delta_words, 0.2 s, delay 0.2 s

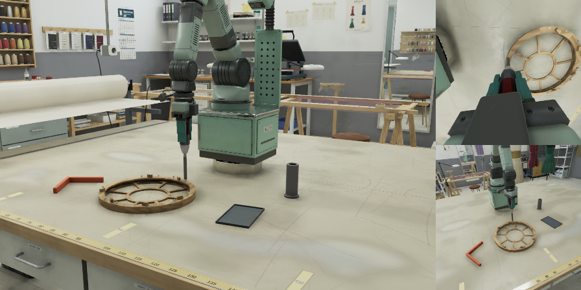R -113 290 1435, 0 100 0, -34 0 -94, 32. Camera 465, 0 22 98, 100 0 0

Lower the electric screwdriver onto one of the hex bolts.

R down 6 away 1 close 31
